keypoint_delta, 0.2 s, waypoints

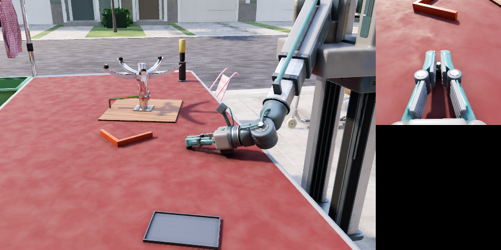R 11 428 964, -91 25 33, 34 1 94, 6. Base. Camera 456, 0 36 93, 100 0 0

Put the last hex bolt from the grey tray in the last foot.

R500500500495500487505500513
